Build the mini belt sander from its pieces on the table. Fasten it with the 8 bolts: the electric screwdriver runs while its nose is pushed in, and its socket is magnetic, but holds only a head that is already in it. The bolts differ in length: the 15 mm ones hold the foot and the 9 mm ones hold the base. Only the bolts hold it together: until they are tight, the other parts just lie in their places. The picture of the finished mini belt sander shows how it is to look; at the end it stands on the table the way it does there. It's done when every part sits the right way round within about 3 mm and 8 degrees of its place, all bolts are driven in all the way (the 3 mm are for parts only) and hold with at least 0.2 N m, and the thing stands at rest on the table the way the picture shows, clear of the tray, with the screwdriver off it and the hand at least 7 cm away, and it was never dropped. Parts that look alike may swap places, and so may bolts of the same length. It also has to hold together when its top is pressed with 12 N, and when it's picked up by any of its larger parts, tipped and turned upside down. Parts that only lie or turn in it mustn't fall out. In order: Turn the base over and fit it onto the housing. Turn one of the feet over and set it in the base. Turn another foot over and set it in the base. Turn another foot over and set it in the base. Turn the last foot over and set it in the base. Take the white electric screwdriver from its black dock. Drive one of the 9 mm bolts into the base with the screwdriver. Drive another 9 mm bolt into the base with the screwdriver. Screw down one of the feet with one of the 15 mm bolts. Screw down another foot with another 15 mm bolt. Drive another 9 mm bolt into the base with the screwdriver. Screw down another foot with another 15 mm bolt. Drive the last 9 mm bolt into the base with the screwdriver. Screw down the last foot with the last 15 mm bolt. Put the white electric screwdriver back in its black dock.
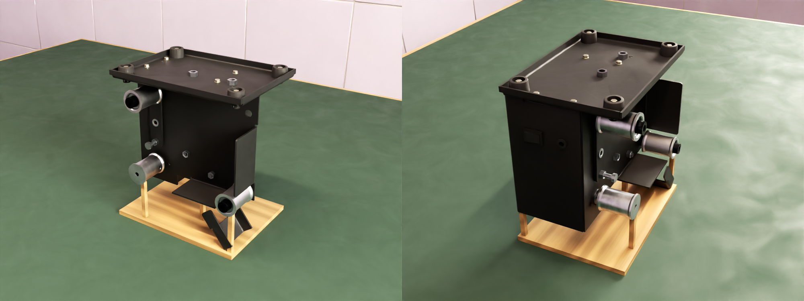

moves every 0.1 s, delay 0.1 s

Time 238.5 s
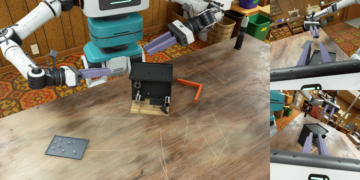C538 R483639463590509543544472415019e374625491 L515624472411533468467502594032e603622560

R539476509509502485500 L487497498501496507500
R537477509509503485500 L488500497501497505500
R532480509508503486500e516519500 L490501497
R527483508507502488500 L493501497
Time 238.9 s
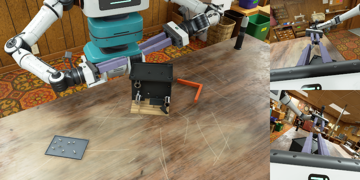C538 R499629467590483540535474410019e382634490 L510624471410526464463498593032e602625560

R520488506505501492500 L497501498
R513493503503501495500
R507496501
hold
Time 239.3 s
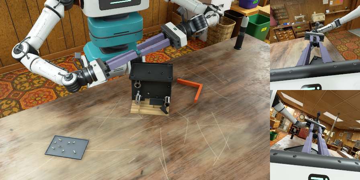C538 R506625469589474538532476408019e386639490 L509624470410526464463498593032e602625559

R500500500500500500500
hold
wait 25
L499501500
L498501499
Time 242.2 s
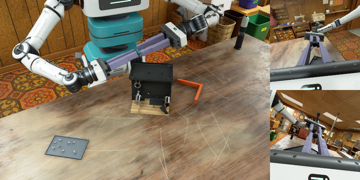C538 R506625469589473538532476408019e386639490 L509624470410526464463498593032e602625559

L497501499
L496502498
L495502498499500501500
L495501498
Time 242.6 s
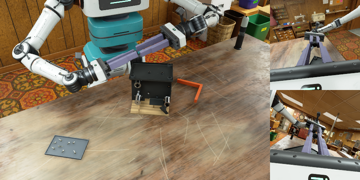C538 R506625469589473538532476408019e386639490 L508625469410526464463498593032e601626558

L496501498
hold
L499500499
L499500500500500500468
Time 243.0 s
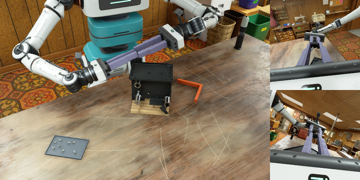C538 R506625469589473538532476408019e386639490 L506625469410525464463499593032e600627558

hold
hold
hold
hold
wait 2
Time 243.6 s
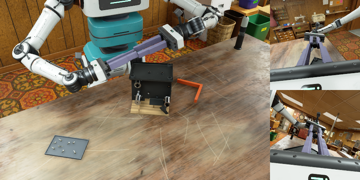C538 R506625469589473538532476408019e386639490 L506625469410525464463499593026e600627557

hold
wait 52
R500500500500500500515
R500500500500500500513
hold
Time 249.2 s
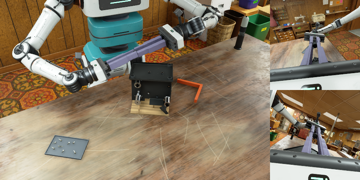C538 R506625469589474538532476408019e386639490 L506625469410525464463499593017e600627557

hold
hold
R499500500 L502499500
R497501499 L504499501
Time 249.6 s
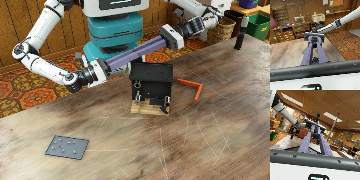C538 R506625469589473538532476408032e386639490 L506625469410525464463499593017e600627558

R492502497 L506499502
R487503495 L507499504501500498500
R480503492 L507500506503499496500
R472503489 L506502507504498493500
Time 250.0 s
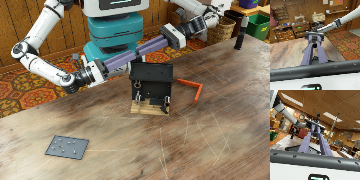C538 R501626467589474538532476408032e384638491 L509625470411528464462498593017e602625560

R465502486 L504505508505498489500
R461501484 L500507509507498486500e506473494
R458500483 L497510508509498485500
R458501484 L496511508509497484500
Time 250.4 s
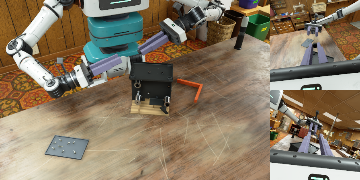C538 R488627461589474537532476408032e379635493 L510627473417543464459497591017e605617559

R463501485e490490502 L496511509509497483500
R470501487 L497510509509497483500
R478500491 L497510509509497484500
R487501494 L497509509509497484500
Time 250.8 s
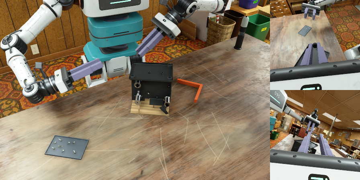C538 R470627454589474537532476408032e374631494 L508632477434569469453495588017e602604549

R494501497 L497508509509497483500e486473476
Re500500500 L497509509509497483500
L497509510509497484500e480476475
L498509510509497484500
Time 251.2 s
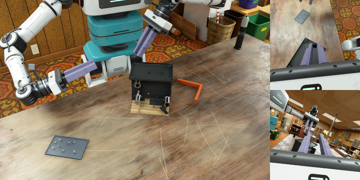C538 R468627453589474538532476408032e375630494 L507635481453585476449496586017e597597541

L498506510509497483500
L497508511509497483500
L497508510509497484500
L498508510509497485500
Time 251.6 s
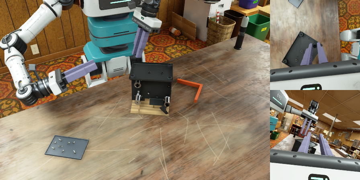C538 R468628453589473538532476408032e374630494 L506639485477596487443497582017e587587531

L499510508507497487500
L499513506505498490500
L499513504504499493500
L499512503502499496500
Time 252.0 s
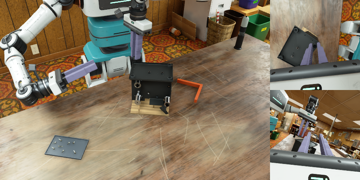C538 R468628453589473538532476408032e374630494 L505644489498600499440500580017e574583522

L499510501501500498500
L499507500
L500504500
hold
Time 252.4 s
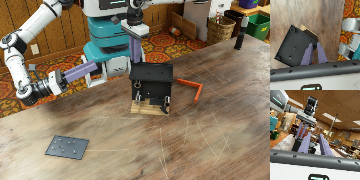C538 R468628453589473538532476408032e374630494 L505648490501600500439500580017e573584521

hold
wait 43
L499501500
L499502500
L500503500
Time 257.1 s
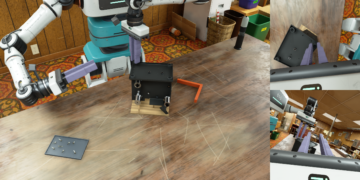C538 R468628453589474538532476408032e374630494 L505648490501600500440500580017e573584521

L500504500
L501504500
L501504500e501498501
hold
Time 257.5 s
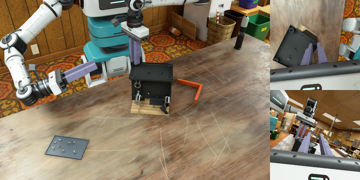C538 R468628453589473538532476408032e374630494 L505650490501600500440500580017e573585521

L500501500500500500515
L500500500500500500512
hold
hold
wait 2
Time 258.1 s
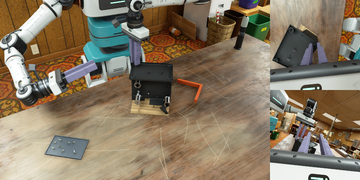C538 R468628453589473538532476408032e374631494 L505651490501600500440501580017e573585521

hold
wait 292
R500500500500500500479
R499502498499500501500
R498506497498500503500
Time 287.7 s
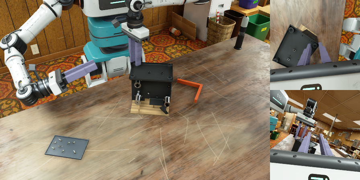C538 R468628453589474538532476408032e375630494 L505651490501600500440501580029e573585521

R497510495496499506500
R495515492494498509500
R493519489492497512500
R492522488490497514500
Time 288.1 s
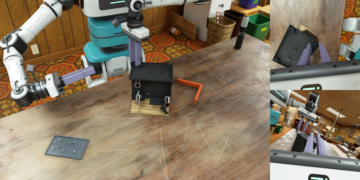C538 R465634449590489542538472412011e377628490 L505651490501600500440501580029e573585521

R490524487489497515500
R489525487489497516500
R489525486489497516500
R490524485489497516500
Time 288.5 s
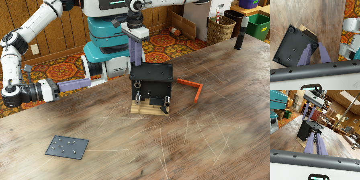C538 R461645443587517546549468419011e381624485 L505651490501600500440501580029e573585521

R490524485489497516500
R489525485489497516500
R489524485489497516500
R488523484489497516500 L500498500
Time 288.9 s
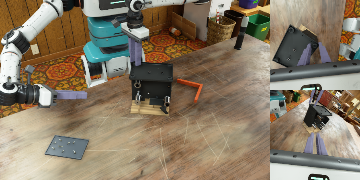C538 R456656437578545544560468427011e386620480 L505651490501600500440501580029e573585521

R488524483489497516500 L500494500
R488524483489497516500 L503491500500499500500
R489523483489497516500 L510489500499498500500
R489522483489497515500 L518488500498498500540
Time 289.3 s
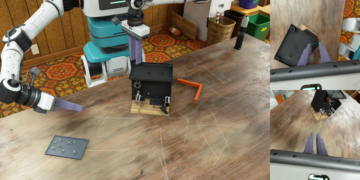C538 R451666429562569539571473435011e390616476 L507647490501600499438501579029e575583523

R488522483489498515500 L528488499498497501540
R487522483489498516500 L537490498498496501540
R487521483489497516500 L544492497497495500540
R486521483489497516500 L548494497497495500535
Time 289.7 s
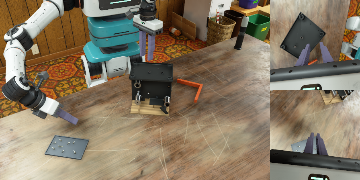C538 R445676422542586528579480442011e393614475 L522643489500600495434504575059e587582531

R486521483489497516500 L550495497497495500500e530500531
R487521482489497515500 L550496497497494500500
R487520481489497515500 L550495498497494500500
R487519482489497515500 L551494498496494500500
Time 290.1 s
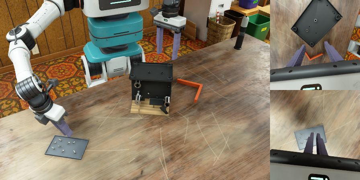C538 R439685414519597514585490449011e396614473 L544640488500600490428506569072e599584546

R489519484490497513500 L552494497496494500500
R491519487492498511500 L551495499497495500500
R493518490495499508500 L548497502497495500500e515502532
R495515494497499505500 L546498506496494500500
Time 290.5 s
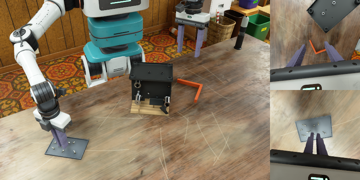C538 R435694408503600503588499452011e399615472 L567638488500599485422509562072e607586561

R498510498 L545498513496494500500
R499506500499500501500 L543499519496494500500
R500503500 L541501523497494501500
L540502527497495501500
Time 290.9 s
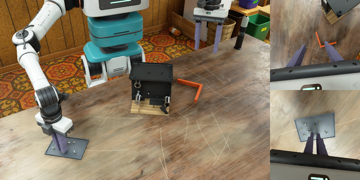C538 R435697407500600501588500453011e400616472 L586638496500598479417512554072e612589579

L540502529497495501500
L540502531497494501500
L539502531497494501500
L538502530496495501500
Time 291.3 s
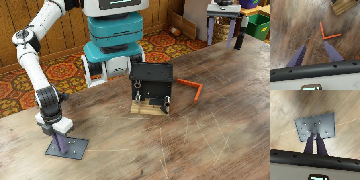C538 R435697407500600501588500453011e400616472 L604639509500597474412513546072e612593599

L539502531496495501500
L539502532497494501500
L540502531497494501500
L540501531497495501500e489507528
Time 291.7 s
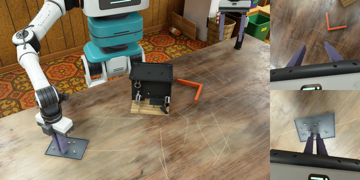C538 R435697407500600501588500453011e400616472 L621640523501595468409513538072e608596616

Re499497499 L540501531497495502500
R500499500 L540500531497494502500e491506520
L540500531497494501500
L539501531497495501500
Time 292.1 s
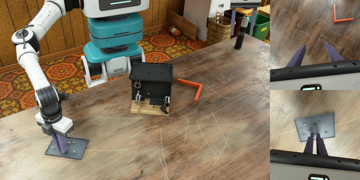C538 R435697407500600501588500453011e399616472 L638640537500593463405512530072e604598626

L537501531496495502500
L535502533496494502500e494505510
L530505536497494501500
L525506540497495501500
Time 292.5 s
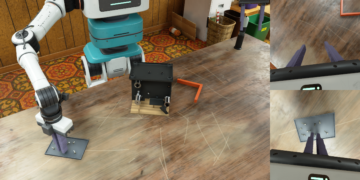C538 R435697407500600501588500453011e399616472 L654641552501591458403511522072e600600631

L520506543497495502500e489506515
Re502497501 L515506545497495502500
L512507546496495502500e487507516
L510508548496495503500
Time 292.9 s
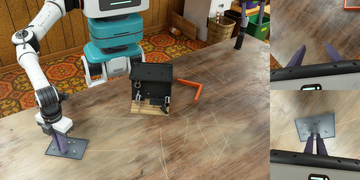C538 R435696407501600501588500453011e400615472 L661643572501588452401509514072e595602638

L509509549497495503500
L509506548497495502500
L509506548497495503500
L510507548497495503500
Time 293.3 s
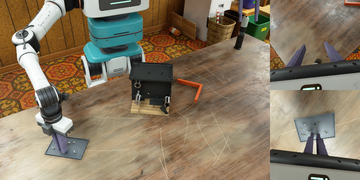C538 R435697407500600501588500453011e400616472 L665647594501585447400505506072e592604642

L510509546497495503500
L508510541498495502500
L507511532498496502500
L506512522499497501500
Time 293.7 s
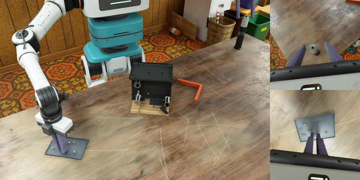C538 R435697407500600501588500453011e400616472 L668651612501582443400501499072e593604640

L505515510500498501500
L503516500
L501514494
L500511493
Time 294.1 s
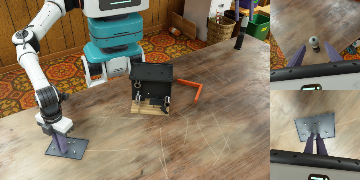C538 R435697407500600501588500453011e400616472 L669657613501582443400500498072e595605638

L499508495
L500504496
L500502498
hold
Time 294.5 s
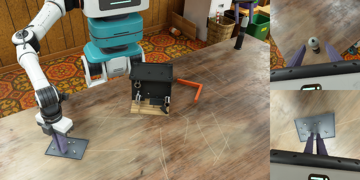C538 R435697407500600501588500453011e400616472 L669660611501582443400500497072e594606638

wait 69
L500501500
R500501500 L500503498
R500502500 L500506496
R500503501 L501510493
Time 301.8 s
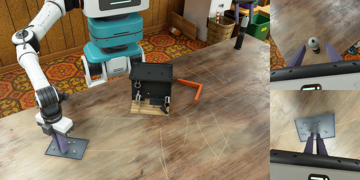C538 R435697407500600501588500453011e400616472 L669660611501582443400500497072e594607638

R500503501 L501513491499500500500
R500503500 L501514490
R499504500 L500512491
L500508494
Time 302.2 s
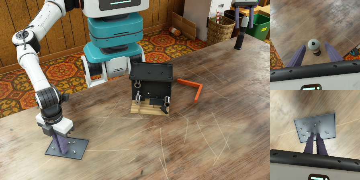C538 R435698407500600501588500453011e400617472 L670666607501582442400500497072e594610638

R500501500 L500505498
L500503499
hold
hold
